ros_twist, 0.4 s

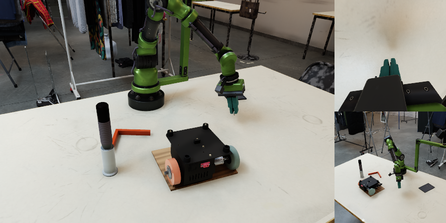R 326 240 66, 15 21 -97, 78 57 25, 6. Camera 999 -427 557, -77 42 -49, 47 88 2

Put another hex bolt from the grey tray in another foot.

twist: {linear: {x: 0.159, y: -0.157, z: 0.040}, angular: {x: -0.37, y: -0.14, z: 0.14}}
gripper: {position: 0.000}
